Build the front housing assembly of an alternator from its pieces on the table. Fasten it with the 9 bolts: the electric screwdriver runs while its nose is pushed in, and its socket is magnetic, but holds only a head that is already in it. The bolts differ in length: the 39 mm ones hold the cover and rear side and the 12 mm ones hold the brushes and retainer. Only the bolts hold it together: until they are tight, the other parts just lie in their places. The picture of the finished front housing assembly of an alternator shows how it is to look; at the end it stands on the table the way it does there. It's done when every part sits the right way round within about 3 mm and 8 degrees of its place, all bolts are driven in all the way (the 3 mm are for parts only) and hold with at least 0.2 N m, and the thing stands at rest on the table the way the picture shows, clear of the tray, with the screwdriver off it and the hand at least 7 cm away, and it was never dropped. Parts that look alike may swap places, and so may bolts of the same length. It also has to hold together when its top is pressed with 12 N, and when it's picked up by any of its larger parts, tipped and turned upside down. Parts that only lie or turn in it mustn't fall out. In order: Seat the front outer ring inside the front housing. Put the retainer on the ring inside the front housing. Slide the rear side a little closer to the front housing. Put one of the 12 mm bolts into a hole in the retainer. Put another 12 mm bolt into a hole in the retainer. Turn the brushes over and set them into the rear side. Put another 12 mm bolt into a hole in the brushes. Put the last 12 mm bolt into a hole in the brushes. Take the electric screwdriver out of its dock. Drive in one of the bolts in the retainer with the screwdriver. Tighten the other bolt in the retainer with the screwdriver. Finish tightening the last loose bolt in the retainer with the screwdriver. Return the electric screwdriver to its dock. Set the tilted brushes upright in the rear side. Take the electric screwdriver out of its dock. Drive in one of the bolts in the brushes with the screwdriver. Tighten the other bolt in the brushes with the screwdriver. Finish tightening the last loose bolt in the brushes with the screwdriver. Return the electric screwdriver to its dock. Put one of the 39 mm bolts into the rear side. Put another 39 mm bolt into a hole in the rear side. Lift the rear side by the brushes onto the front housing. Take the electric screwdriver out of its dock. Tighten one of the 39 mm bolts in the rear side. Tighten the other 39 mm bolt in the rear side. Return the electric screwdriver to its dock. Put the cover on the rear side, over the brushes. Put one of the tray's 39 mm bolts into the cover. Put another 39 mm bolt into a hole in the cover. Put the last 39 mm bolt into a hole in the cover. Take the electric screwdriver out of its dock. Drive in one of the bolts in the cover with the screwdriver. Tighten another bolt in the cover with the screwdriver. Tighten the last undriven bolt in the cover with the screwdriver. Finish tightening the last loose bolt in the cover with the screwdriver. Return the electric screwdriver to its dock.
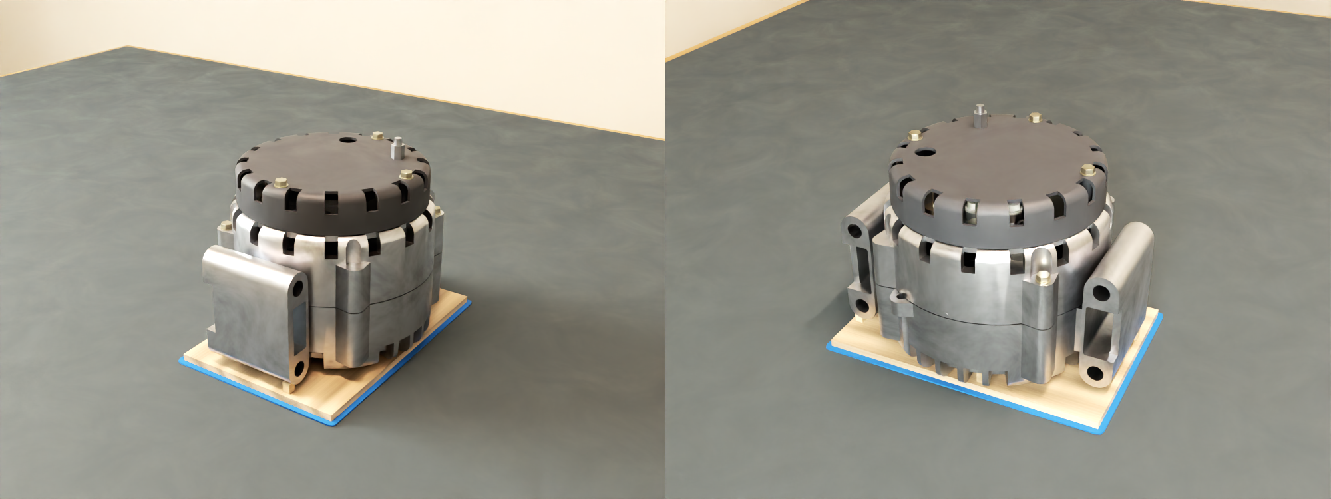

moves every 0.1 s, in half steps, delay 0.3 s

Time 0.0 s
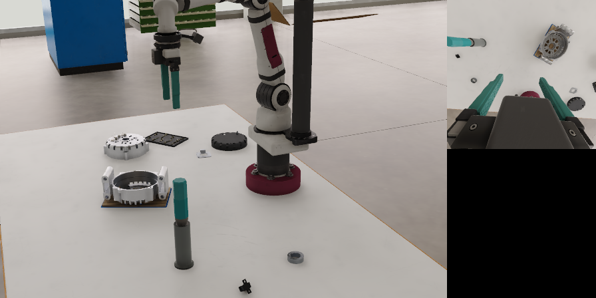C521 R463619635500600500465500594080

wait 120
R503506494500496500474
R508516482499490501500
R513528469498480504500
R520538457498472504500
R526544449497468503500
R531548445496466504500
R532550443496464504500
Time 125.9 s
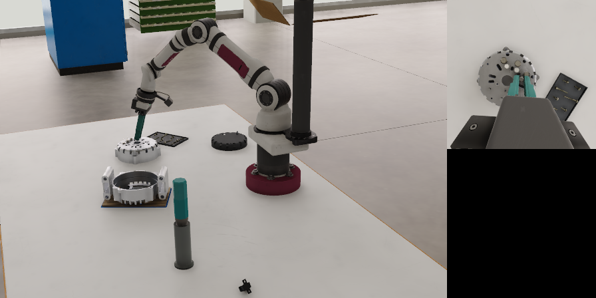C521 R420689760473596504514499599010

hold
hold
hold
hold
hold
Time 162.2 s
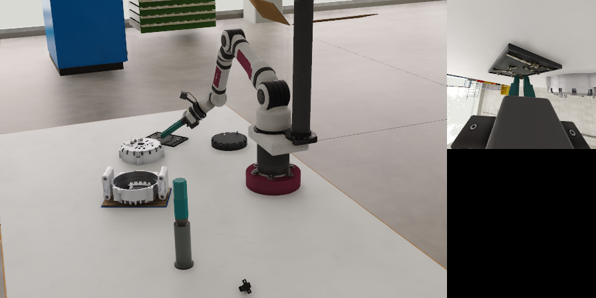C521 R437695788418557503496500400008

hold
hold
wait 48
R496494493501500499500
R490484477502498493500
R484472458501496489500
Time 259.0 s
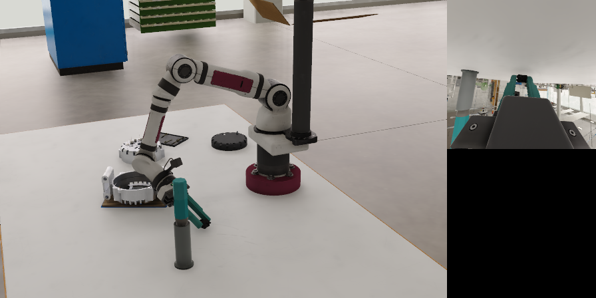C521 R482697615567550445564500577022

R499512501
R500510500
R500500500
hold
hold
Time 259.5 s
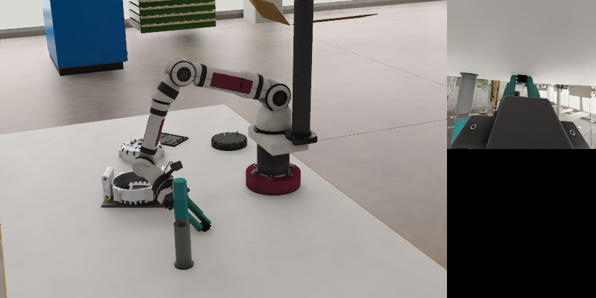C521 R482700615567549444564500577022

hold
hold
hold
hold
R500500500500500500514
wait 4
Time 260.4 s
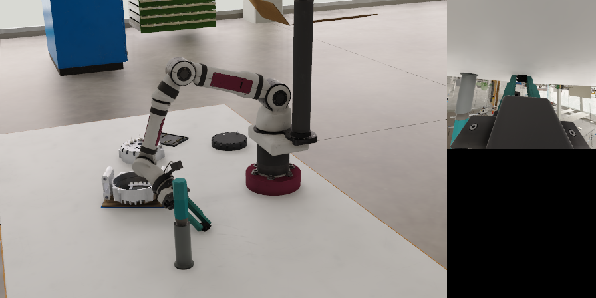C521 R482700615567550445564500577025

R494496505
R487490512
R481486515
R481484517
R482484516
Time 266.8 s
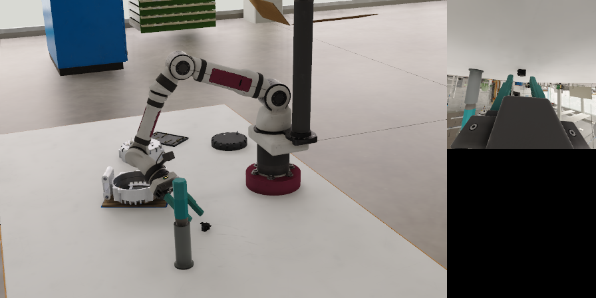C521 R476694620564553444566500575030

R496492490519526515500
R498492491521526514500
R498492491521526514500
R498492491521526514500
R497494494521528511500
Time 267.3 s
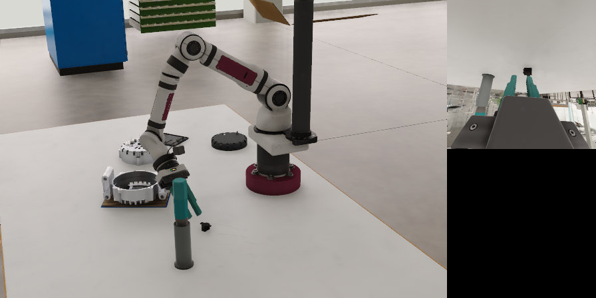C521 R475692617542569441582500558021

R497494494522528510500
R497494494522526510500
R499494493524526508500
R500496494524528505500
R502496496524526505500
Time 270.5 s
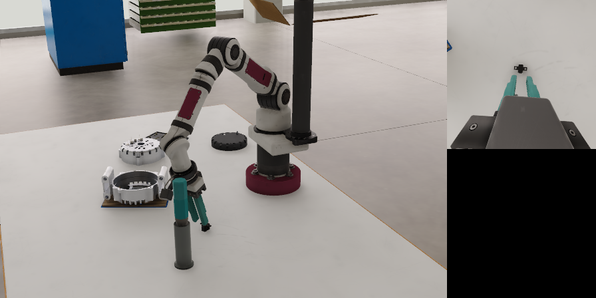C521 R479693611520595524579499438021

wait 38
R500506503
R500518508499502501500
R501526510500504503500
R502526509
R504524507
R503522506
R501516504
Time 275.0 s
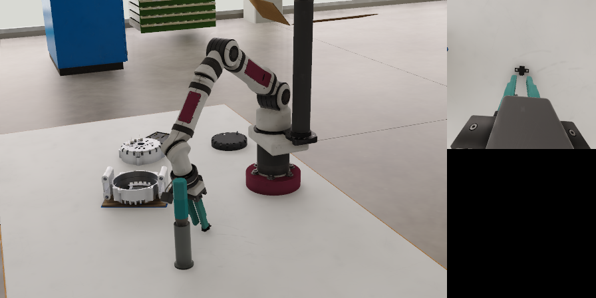C521 R480698613520595524577500437021

R501508501
hold
hold
R500500500500500500486
hold
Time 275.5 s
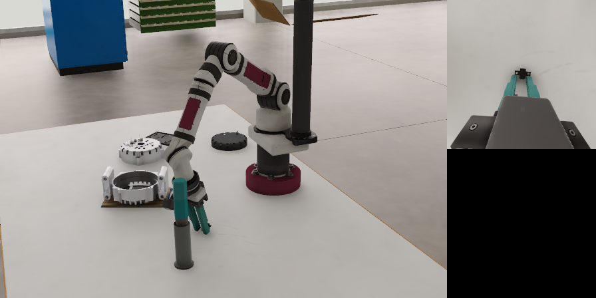C521 R480701614520595524577500437021

hold
hold
R500494500
R500480500
R500474500
R500476500
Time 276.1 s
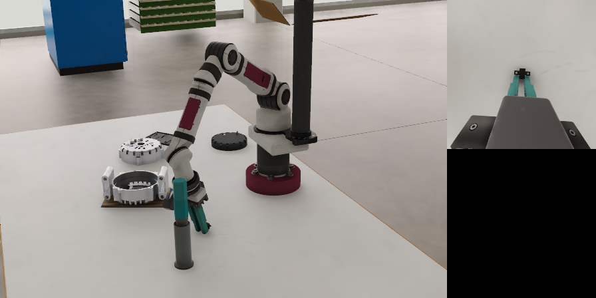C521 R480701614520595524577500437011

R500484500
R500492500
hold
hold
hold
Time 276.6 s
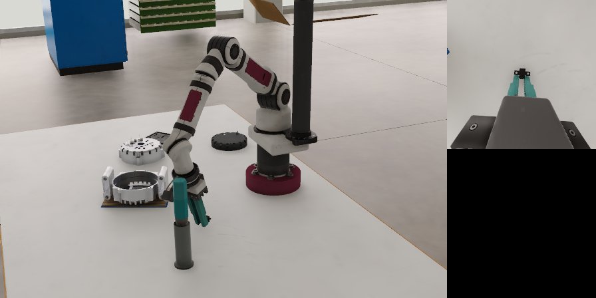C521 R480696614520595524577500437011

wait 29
R500500500499498501500
R499498499494492503500
R497496500491486505500
R497494500488480508500
R496494498484476509500
R496494498483474510500
R496492498481472509500
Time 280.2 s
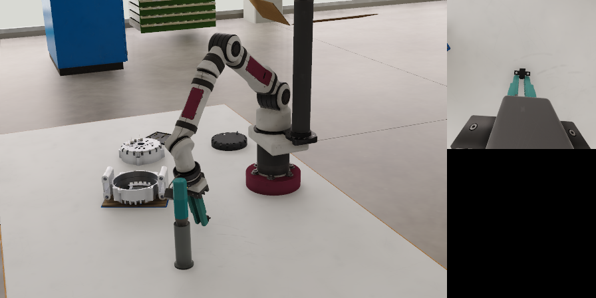C521 R480695614515597520582499443011

R497492497480472508500
R497494497481472506500
R497496497481472506500
R497496497479472503500
R500494497477470502500
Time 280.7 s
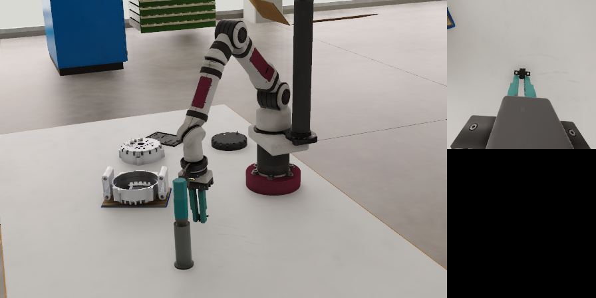C521 R479693613503600505594499466011

R502494496479470503500
R500494497480474502500
R499496499482476501500
R499496499483476499500
R501496499483478499500
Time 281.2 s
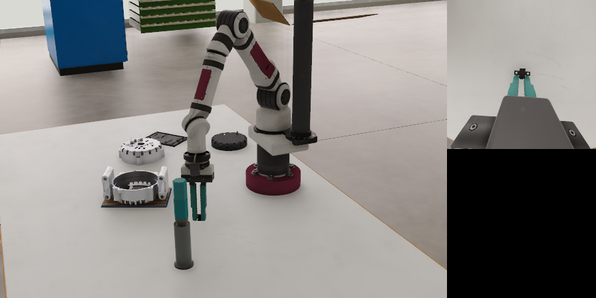C521 R479692612500599485600499493011

R501496499485478498500
R501498499485476498500
R501498499482474495500
R501498499479472495500
R503498497479472495500
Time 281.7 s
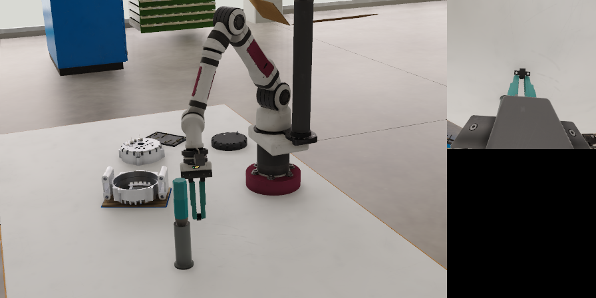C521 R478691611505595470599499515011

R504498496479472495500
R503498497479470492500
R504498499481470491500
R506500500481472491500
R504502502481472488500
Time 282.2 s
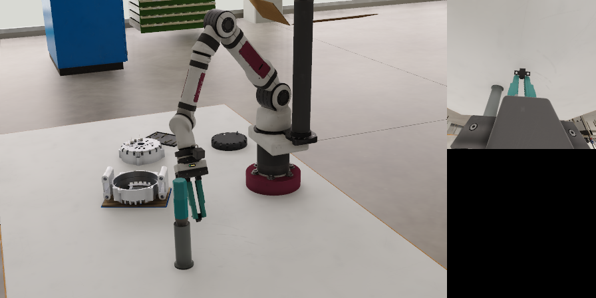C521 R479690611520587456592500540011

R504502502482470486500
R506502500482470486500
R507504502484472485500
R506504503484472485500
R504502504485472484500
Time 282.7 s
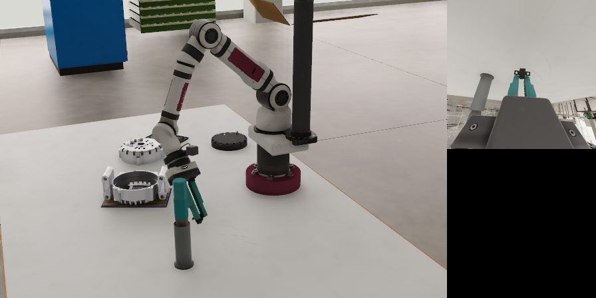C521 R481690611544574449575500566011

R504502504487472482500
R505504506488472484500
R507504507488472484500
R507506507488472481500
R504506507490472480500
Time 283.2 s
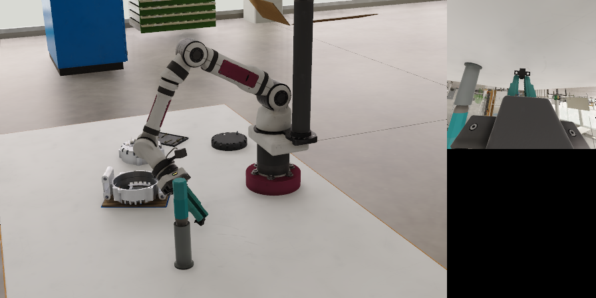C521 R482691612568559456555500584011

R504506507492472480500
R505506506492472480500
R505506506494474481500
R503506506496478484500
R501504504496484487500
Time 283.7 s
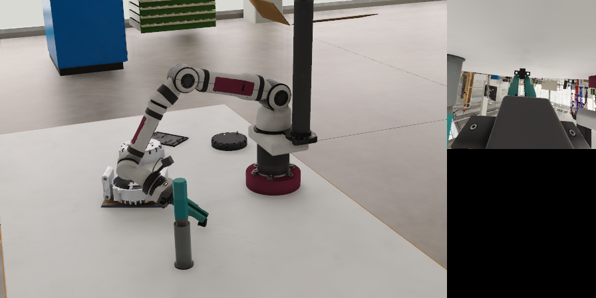C521 R483692614585543470533500595011

R501502501498490491500
R501502501
hold
hold
hold
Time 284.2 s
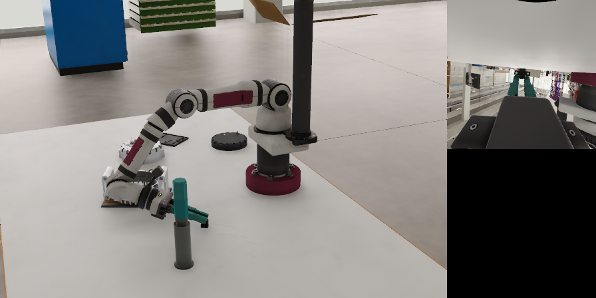C521 R484693615594531484517501599011

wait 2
R500502500
R500506500501498499500
R500508500
R500510500
R500510500
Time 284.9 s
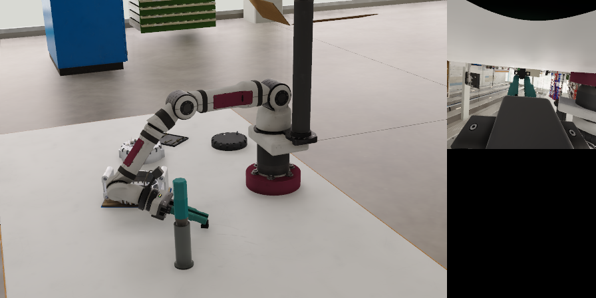C521 R484694615594531485516500599011

R500510500
R500508500
R500500500
hold
hold
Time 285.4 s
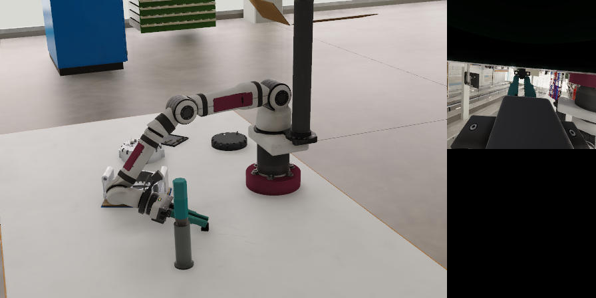C521 R484696615594530485516500599011

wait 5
R501500501500500500514
R501500501500500500510
R500500500
hold
R494498500
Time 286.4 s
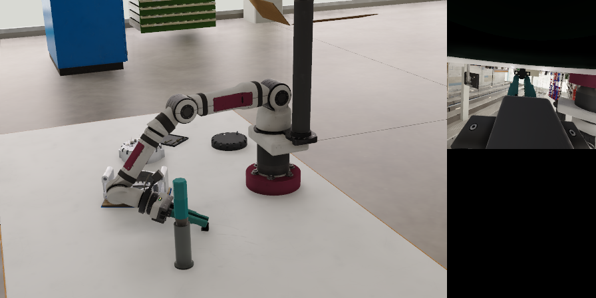C521 R484696615594531485516500599018

R483494502
R474490504
R467490506
R469490504
R476492503
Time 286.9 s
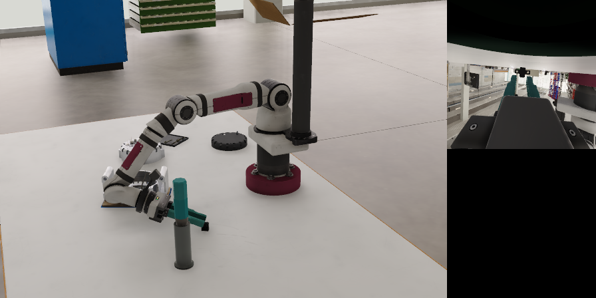C521 R480694616594531485516500599021

R486496502
hold
hold
hold
hold
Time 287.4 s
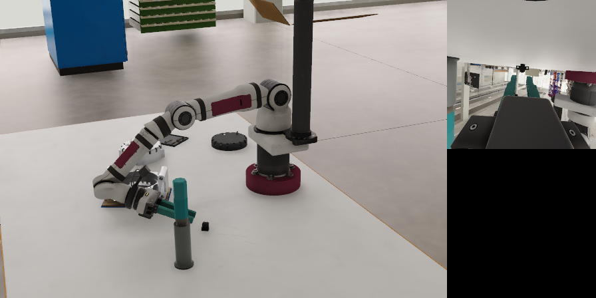C521 R475693616594531485516500599021

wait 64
R501494499494502503500
R503484494487502504500
R506474492481504506500
R508468490474508510500
R508466488472514514500
R508468488474518516500
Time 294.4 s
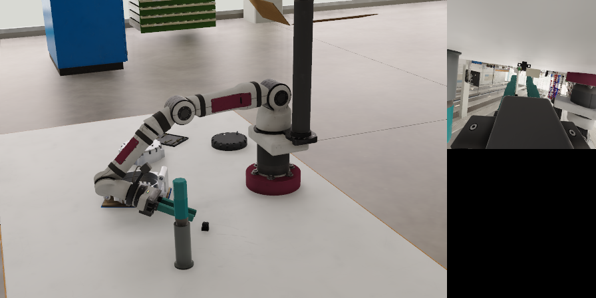C521 R476690615593532480518509598021

R509474486478522517500
R509480486482526519500
R508488488488528519500
R505494487491528519500
R506500489496528522500
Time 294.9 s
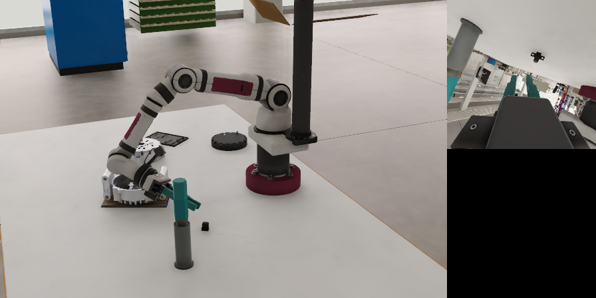C521 R479682612581539456532534588021

R506502489500526524500
R506504492505524523500
R505506493509524524500
R504506496511522527500
R506504497513518529500
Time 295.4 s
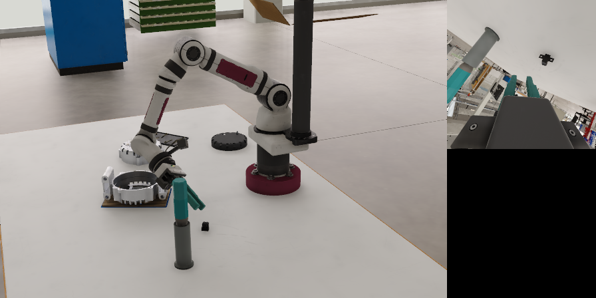C521 R480683608554554436546545577021

R504504499514514530500
R504506502517512531500
R506506503517510531500
R507504502518508529500
R507502502520506531500
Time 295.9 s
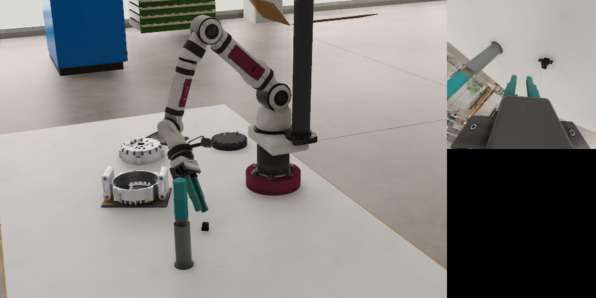C521 R481684608528573437545548575021

R508502506521504529500
R509502510523502528500
R512504510524502527500
R512502510524502527500
R512502513524500527500
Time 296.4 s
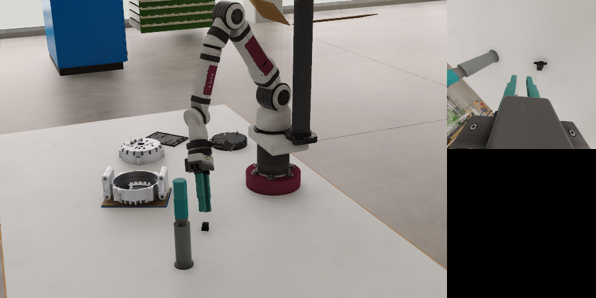C521 R484685609502588452537544582021

R509502513523500528500
R508500509521500529500
R508500509520500531500
R507502507518498532500
R506502503517498533500
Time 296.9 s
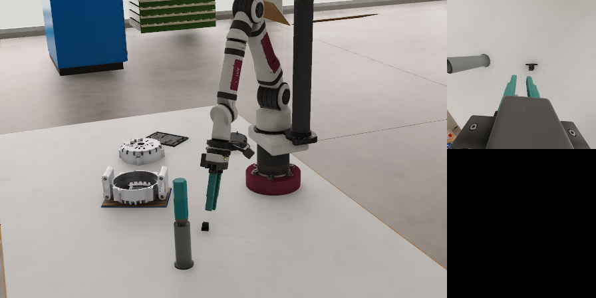C521 R487685613476594475527532591021

R504504502518498532500
R504508502520498531500
R504514502523498528500
R506518503524500527500
R506520503524500527500
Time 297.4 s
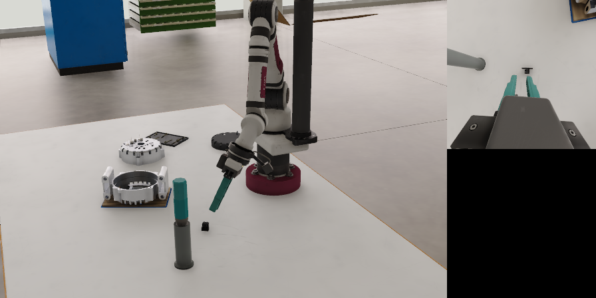C521 R488686614451586489518523596021

R506520503523502525500
R506520503520502522500
R503516503516502518500
R501512501512502513500
R503508500507502507500
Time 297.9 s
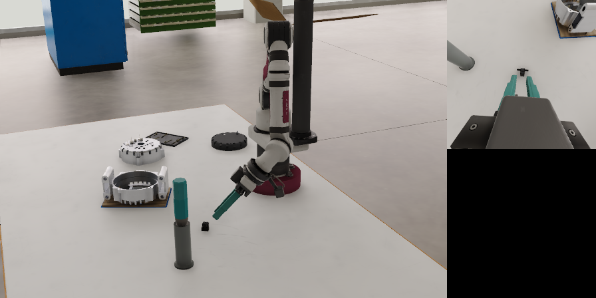C521 R490692615430571509515503599021

hold
hold
hold
hold
hold
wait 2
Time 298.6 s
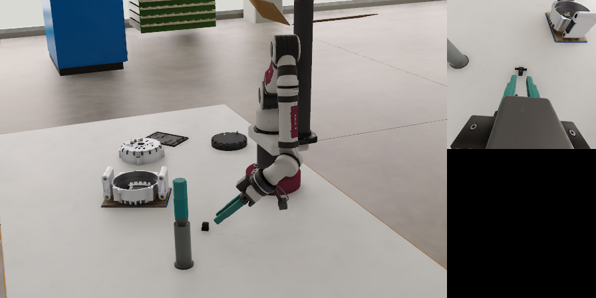C521 R490693615427567512517500599021

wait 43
R497502500
R484508501501500501500
R472516501
R470520503
R476522503499498501500
R480518502
R484514504
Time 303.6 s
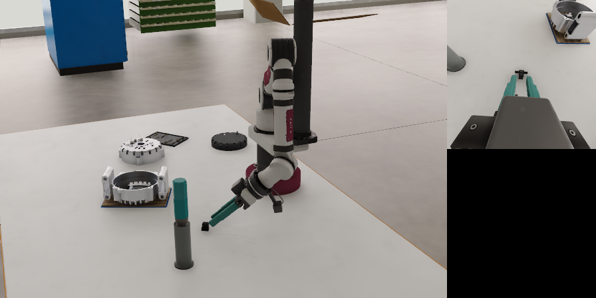C521 R485697615427567513517499599021

R491508502
hold
hold
R500500500500500500486
hold
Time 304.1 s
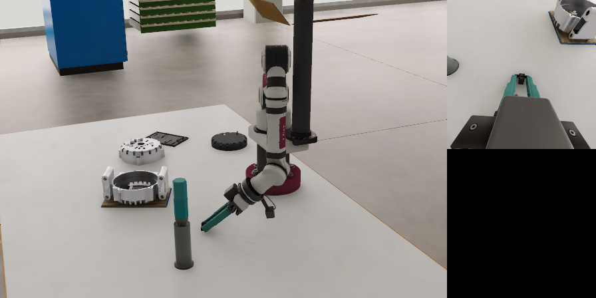C521 R482700616426567512516500599021

hold
hold
R500498500
R500488500
R500476500
R501474499
